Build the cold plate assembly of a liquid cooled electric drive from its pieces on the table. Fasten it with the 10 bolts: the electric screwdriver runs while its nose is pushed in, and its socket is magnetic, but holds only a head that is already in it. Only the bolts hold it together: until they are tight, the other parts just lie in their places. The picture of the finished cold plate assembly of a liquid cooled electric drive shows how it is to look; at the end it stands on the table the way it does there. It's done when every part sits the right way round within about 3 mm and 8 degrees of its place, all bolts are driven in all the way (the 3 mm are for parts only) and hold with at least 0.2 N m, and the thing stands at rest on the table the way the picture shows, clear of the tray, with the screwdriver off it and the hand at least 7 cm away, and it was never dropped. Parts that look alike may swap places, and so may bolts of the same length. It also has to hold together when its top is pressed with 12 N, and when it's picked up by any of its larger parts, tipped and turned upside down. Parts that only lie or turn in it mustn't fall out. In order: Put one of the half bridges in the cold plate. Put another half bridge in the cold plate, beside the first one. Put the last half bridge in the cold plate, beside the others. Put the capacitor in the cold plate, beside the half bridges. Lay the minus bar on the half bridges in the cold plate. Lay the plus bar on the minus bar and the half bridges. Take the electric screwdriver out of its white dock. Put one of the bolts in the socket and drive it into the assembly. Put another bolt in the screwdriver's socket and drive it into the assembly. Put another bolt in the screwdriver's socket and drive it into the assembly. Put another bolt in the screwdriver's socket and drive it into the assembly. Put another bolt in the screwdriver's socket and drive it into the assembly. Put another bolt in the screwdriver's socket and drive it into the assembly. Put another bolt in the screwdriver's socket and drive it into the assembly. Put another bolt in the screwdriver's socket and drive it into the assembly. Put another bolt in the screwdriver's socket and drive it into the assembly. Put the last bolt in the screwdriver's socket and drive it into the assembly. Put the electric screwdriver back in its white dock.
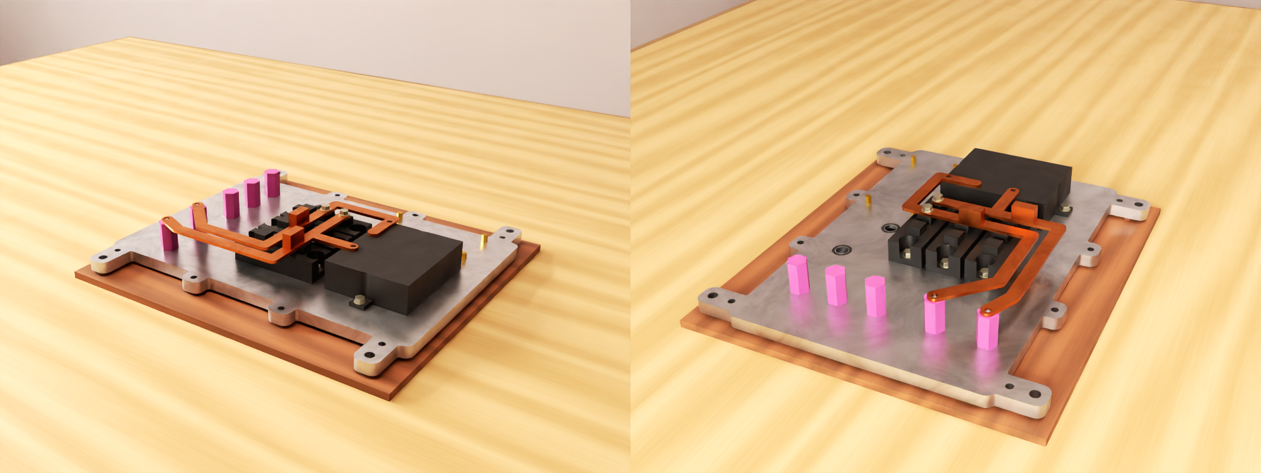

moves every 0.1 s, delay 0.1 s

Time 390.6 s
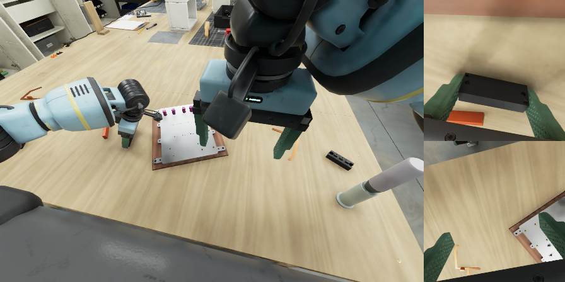C552 R509554290500600501402500521110e579532285 L416621349456590500501500400076e385558297 E512552

hold
hold
hold
L500500500500500495500
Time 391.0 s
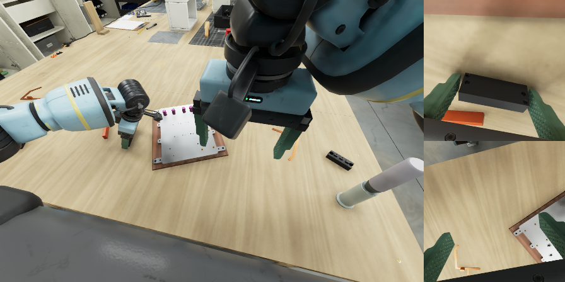C552 R509554290500600501402500521110e579532284 L416621349457590500501500400084e385558297 E512552

L500499500500500489500
L499499499500500480500
L499499500500500472500
L499499500500500468500
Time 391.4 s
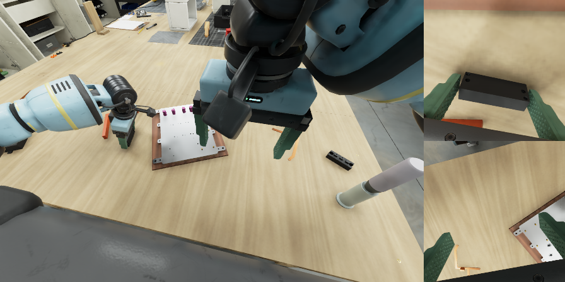C552 R509554290500600501402500521110e579532284 L416621349488599499501499400084e377557291 E512552

L500498500500500467500
L501498500501500466500
L501497501501499465500
L500498501500499466500
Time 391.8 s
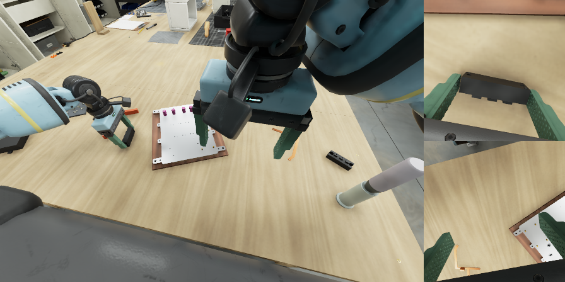C552 R509554290500600501402500521110e579532285 L416620349537593500501499400084e367557280 E512552

L499499500500500467500e491503486
L499499500501500472500
L499498501501499479500
L501500500500500488500
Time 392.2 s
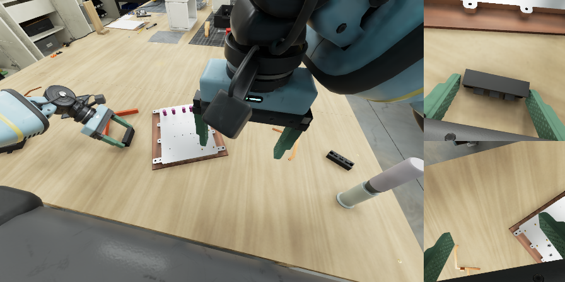C552 R509554290500600501402500521110e579532284 L416619349566575501501500400084e365559276 E512552

L502503500500500495500
L502503499
L500502499500500500483
hold
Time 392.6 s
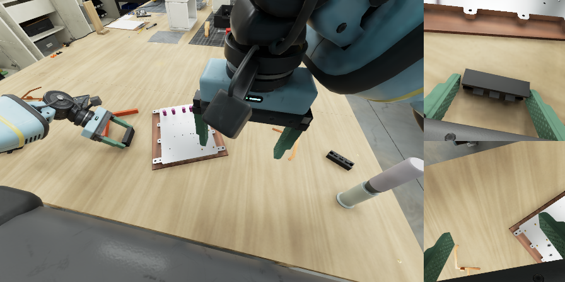C552 R509554290500600501402500521110e579532284 L416620349570572501501500400076e365560276 E512552

hold
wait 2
L500495500
L501489500
L501486500
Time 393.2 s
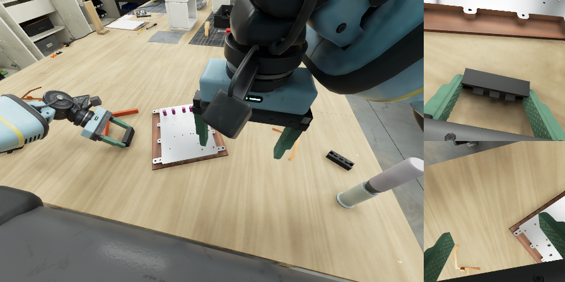C552 R509554290500600501402500521110e579532284 L416619349570572501501500400076e364559275 E512552

L501486500
L500490501
hold
L500500500
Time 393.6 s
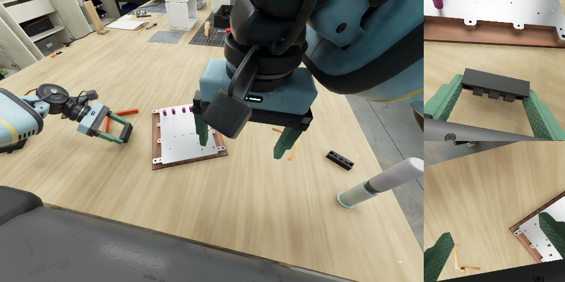C552 R509554290500600501402500521110e579532284 L416614349570572501501500400076e364558275 E512552

hold
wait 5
L500498500
L500491500
L502483500500500502500
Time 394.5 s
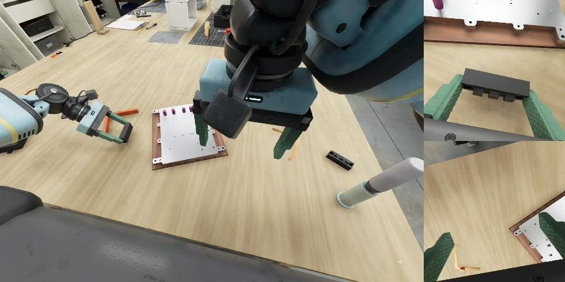C552 R509554290500600501402500521110e579532284 L417612349570572501501500400076e364557275 E512552

L513477501497500511500
L524476504494499520500
L533482507493499528500
L536489508493498532500
